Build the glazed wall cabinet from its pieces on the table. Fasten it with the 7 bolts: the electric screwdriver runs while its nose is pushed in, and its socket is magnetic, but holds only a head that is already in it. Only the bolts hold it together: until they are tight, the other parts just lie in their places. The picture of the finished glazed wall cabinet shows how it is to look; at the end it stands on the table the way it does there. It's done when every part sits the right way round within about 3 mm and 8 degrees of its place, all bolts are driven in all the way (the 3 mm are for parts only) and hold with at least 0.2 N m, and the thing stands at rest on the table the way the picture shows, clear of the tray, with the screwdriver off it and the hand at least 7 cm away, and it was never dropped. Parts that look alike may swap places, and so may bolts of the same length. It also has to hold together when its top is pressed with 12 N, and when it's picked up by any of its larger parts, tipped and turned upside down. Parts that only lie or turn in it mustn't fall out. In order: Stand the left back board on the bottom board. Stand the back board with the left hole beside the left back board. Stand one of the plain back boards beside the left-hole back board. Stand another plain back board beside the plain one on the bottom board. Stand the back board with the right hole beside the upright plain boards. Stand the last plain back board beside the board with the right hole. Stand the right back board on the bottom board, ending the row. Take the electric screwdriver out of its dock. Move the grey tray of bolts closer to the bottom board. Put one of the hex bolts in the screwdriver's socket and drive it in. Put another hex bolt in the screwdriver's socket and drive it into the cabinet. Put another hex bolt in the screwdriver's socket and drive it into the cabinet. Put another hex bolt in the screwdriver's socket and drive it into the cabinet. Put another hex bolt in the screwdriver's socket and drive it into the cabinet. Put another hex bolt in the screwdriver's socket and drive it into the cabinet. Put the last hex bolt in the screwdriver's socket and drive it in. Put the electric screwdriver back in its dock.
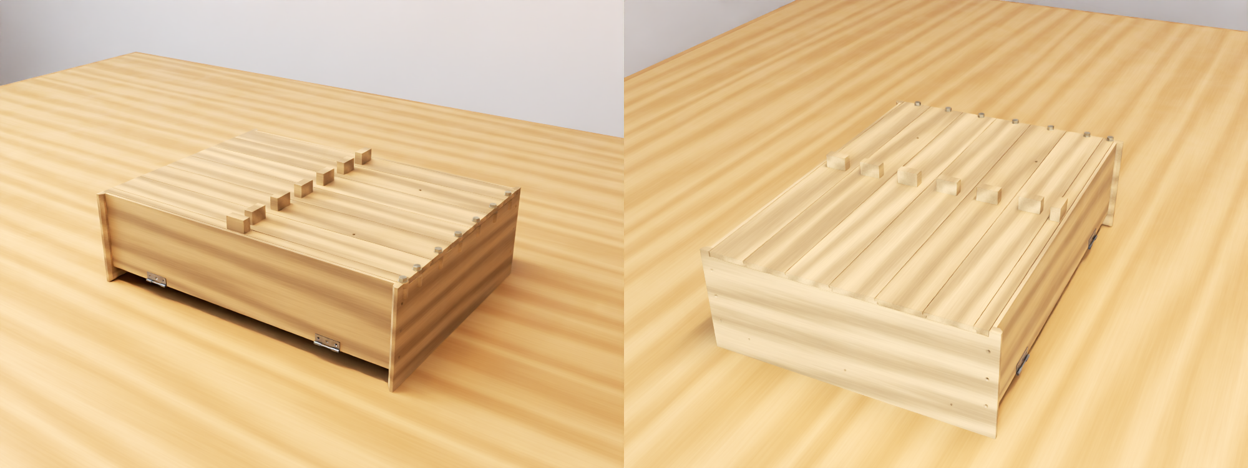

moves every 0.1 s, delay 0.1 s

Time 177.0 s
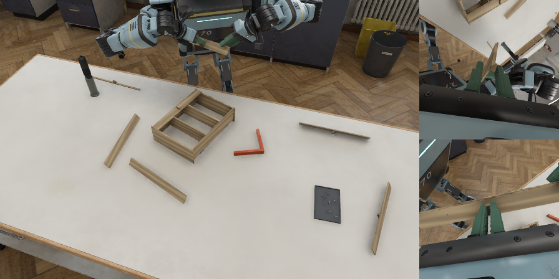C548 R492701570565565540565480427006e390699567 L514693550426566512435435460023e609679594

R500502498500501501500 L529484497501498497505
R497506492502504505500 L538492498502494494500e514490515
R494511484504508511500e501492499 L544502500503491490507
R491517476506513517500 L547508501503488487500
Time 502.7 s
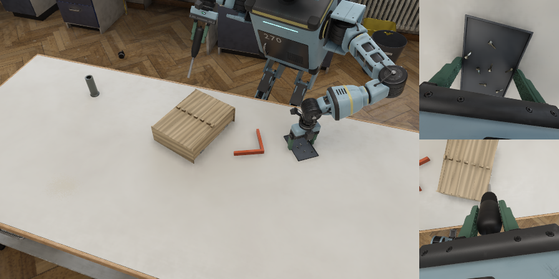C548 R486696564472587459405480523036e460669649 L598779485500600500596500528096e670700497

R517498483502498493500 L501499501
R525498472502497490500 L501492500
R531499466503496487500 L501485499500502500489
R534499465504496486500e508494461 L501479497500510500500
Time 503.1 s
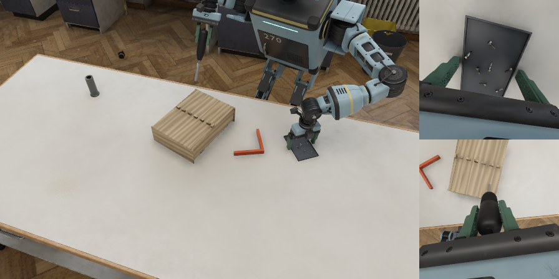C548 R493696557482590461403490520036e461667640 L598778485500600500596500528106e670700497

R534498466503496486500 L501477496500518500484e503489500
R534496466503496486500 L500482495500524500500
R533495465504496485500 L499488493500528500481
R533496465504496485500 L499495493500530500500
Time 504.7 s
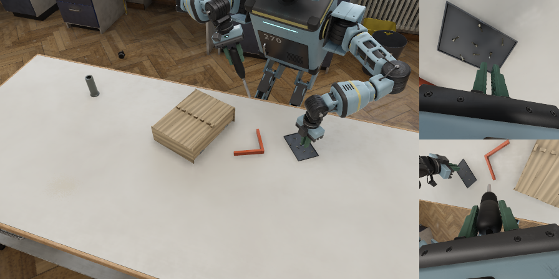C548 R527694522535591476408538508036e475669600 L598767475500600500550500414009e670695496

L500506500
L500504501
L500503501
hold
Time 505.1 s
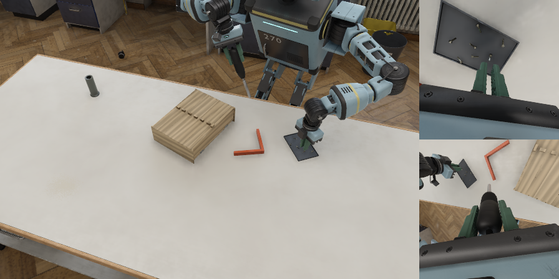C548 R527694522535591476408538508036e475669600 L598770475500600500549500413009e670696496

hold
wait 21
L500502500
L500509500500501500500
L500514500
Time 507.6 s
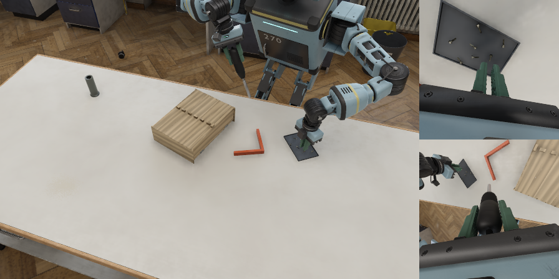C548 R527694522535591476408538508036e475669600 L598771475500600500549500413009e669697496

L501514499e496502499
L501512499
L500509500
L500507501
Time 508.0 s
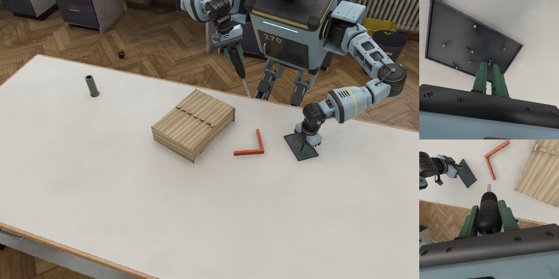C548 R527694522535591476408538508036e475669600 L598776475500600500549500413009e668698496

L500504500
hold
L500501500
L500501500500500500490
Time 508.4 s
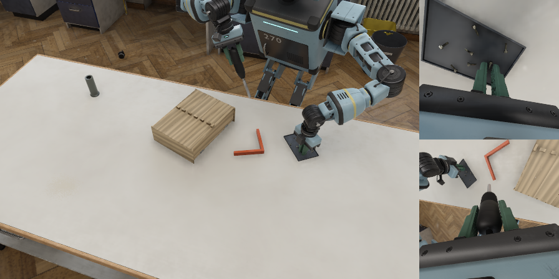C548 R527694522535591476408538508036e475669600 L598779475500600500549500413009e668699496

hold
hold
hold
hold
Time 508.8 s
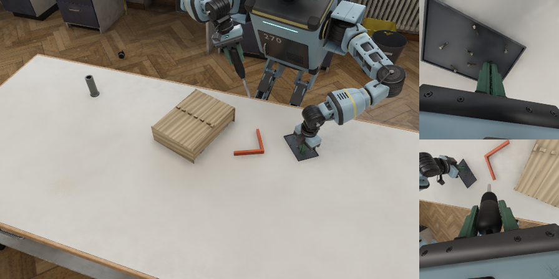C548 R527694522535591476408538508036e475669600 L598779475500600500549500413001e668699496

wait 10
L500499500
L500493500
L498486501500499500500
L493480505502492503500
L488478509505485505500
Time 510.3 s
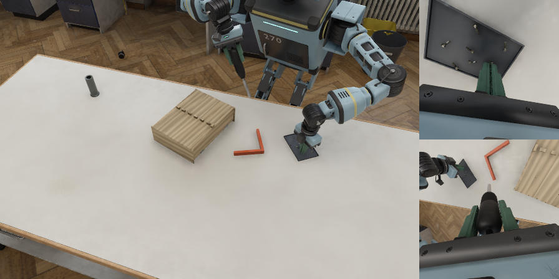C548 R527694522535591476408538508036e475669600 L597776475500600500549500413001e668698496

L483482512507479507500
L479487514509476508500
L478490515510474508500e500499500
L478490515511474508500
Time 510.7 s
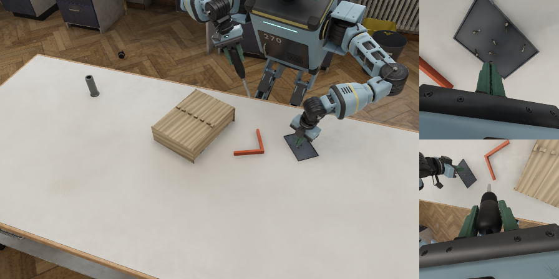C548 R527694522535591476408538508036e475669600 L590768480489599508572514432001e669697496

L478490514512475507500
L479490514514475507500
L479489515515475506500
L479489515515476505500
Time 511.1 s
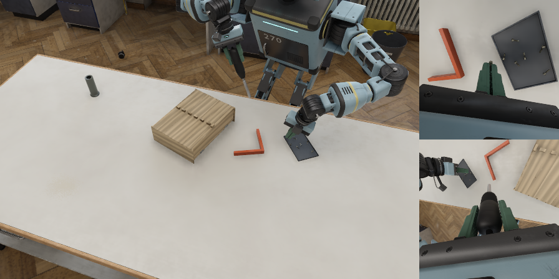C548 R527694522535591476408538508036e475669600 L581764486473595518589531468001e669698496

L479490515516477504500e498501499
Re500498501 L479490514517477504500
L480489514518477503500
L480489514519478503500
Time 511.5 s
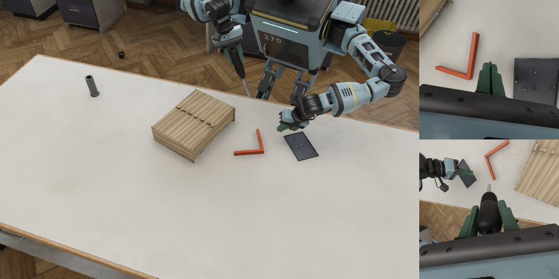C548 R526694522535591476408538508036e475669600 L571759493459587528591540511001e668699496

L480490514520479502500
L478488514521480501500
L479489514522481501500
L480489513521482501500
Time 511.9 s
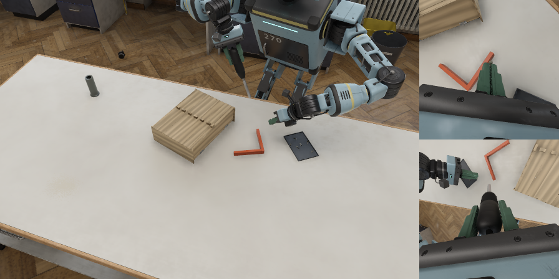C548 R527694522535591476408538508036e475668601 L562754499446576537580532550001e666701496

L483490512519484500500
R501500500 L485492511517487499500
R503507498 L488493508514490500500
R505514496 L491494506511492500500
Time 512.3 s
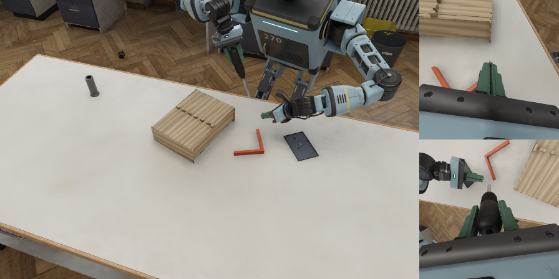C548 R527694522535591476408538508036e475668601 L554750504436564543565513575001e664703496

R506516495 L494496504508495500500
R505516495 L495497503506497500500
R504515496 L497499502504498500500
R503511497500500499500 L498499501502498500500
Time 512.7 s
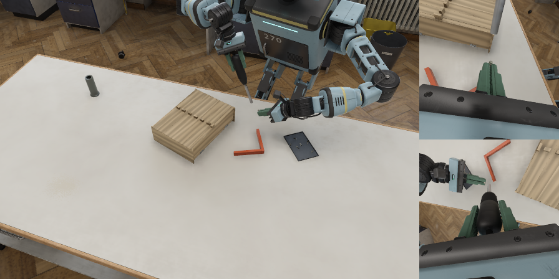C548 R529701520535591476408538508036e475672599 L551748506432558546558502582001e663705495

R503507498 L498499501501499500500
R502505498 L499499500501500500500
R501503499500500500500 L500499500501500500500
R501501499
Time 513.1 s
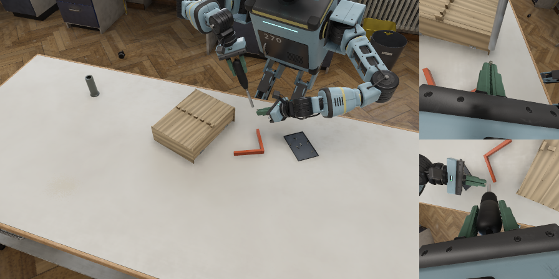C548 R530705518535590476408538508036e475674597 L550748507432557546556500583001e663705495

L500500501
R500499500
hold
hold
R500499500
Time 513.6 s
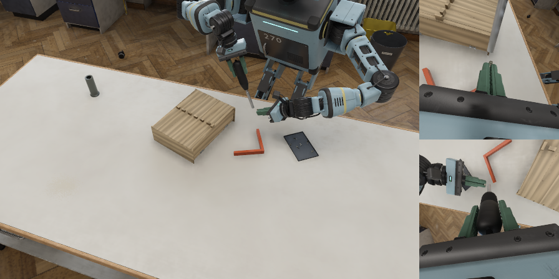C548 R530706518535591476408538508036e475674597 L550748507432556547556500583001e663705495

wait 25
R500499500499498500500
R502500499498494501500e501497500
R504500499495489503500
R507499499493484505500
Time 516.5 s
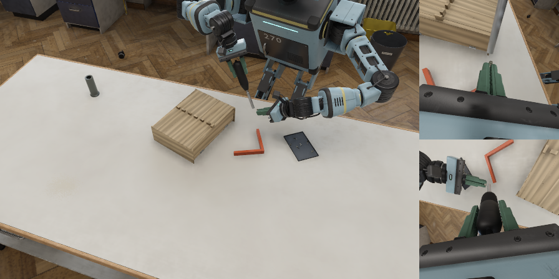C548 R531706518536590476407537501036e475674597 L550747507432556547556500583001e663705495

R508499499492481505500
R508500499492481505500
R506500500493484504500
R504500500496491502500
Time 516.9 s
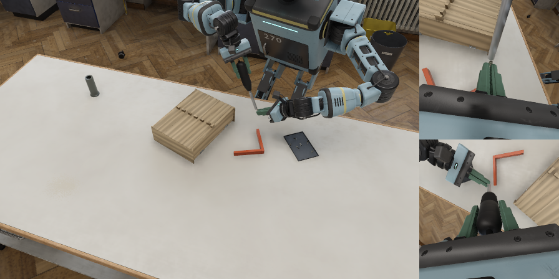C548 R534706517535590476408528472036e477675595 L550748507432556547556500583001e663705495

L500499500
hold
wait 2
R500500500
R500501500
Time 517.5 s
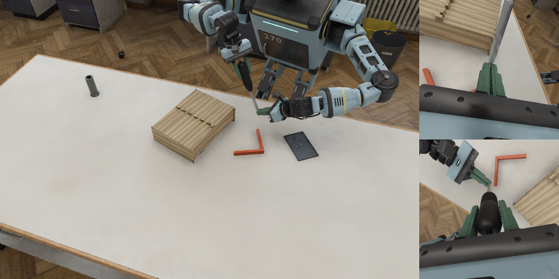C548 R535707517535590475409526467036e477676595 L550747507432556547556500583001e663705495

R501501500
R501501500501502499500
R501501500503508498500
R501501500506517496500
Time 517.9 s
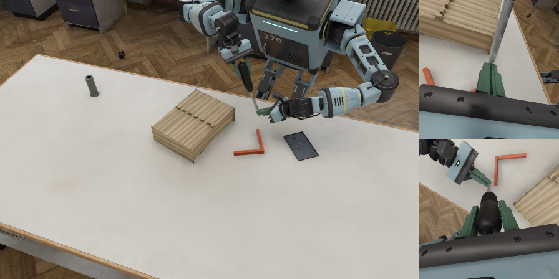C548 R535707517535590475409528470036e477676595 L550748507432557546556500583001e663705495

R501500500509523494500e501493501
R500501500510524493500
R500501500509524493500
R500502500509525493500
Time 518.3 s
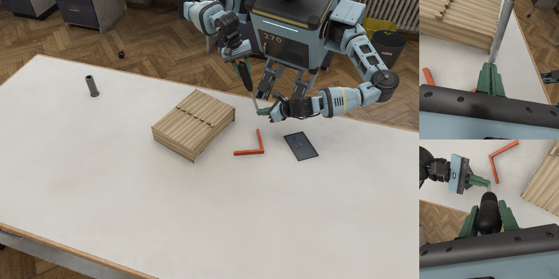C548 R535707517535590475407538505036e477674595 L550748507432557546556500583001e663705496

R501500500507518495500
R501500499501503500500
R501500499499499501500
R501501500504509497500e501496501
